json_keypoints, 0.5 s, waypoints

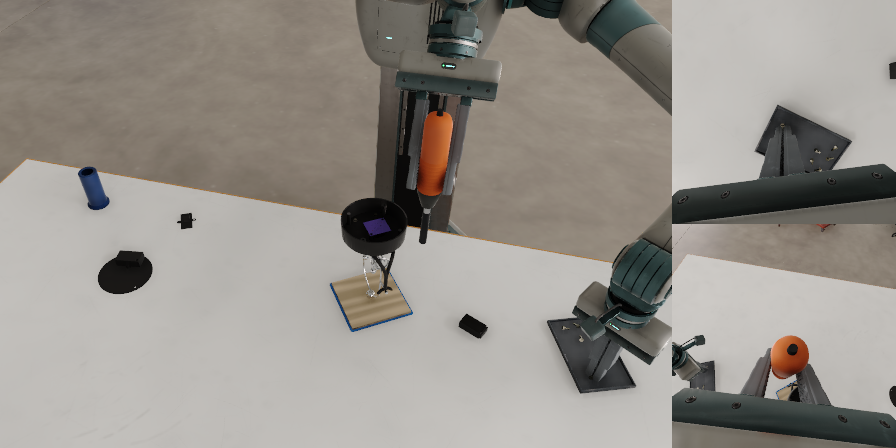R 650 89 1128, 57 0 -82, 0 -100 0, 36. L 634 404 776, -5 4 -100, -56 -83 0, 2. Base. Camera 1274 125 1626, -71 -19 -68, -26 97 -1
{"right": {"points": [581.9, 88.5, 1227.0, 649.9, 116.8, 1128.2, 650.1, 60.3, 1128.3]}, "left": {"points": [640.6, 399.3, 895.5, 628.1, 394.8, 775.8, 640.1, 412.7, 775.8]}, "base": [0.0, 0.0, 0.000]}

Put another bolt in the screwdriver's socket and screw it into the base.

{"right": {"points": [581.4, 88.6, 1228.2, 649.5, 111.8, 1129.4, 649.6, 65.4, 1129.5]}, "left": {"points": [640.8, 394.8, 932.4, 629.5, 384.6, 812.9, 641.2, 400.9, 812.1]}}
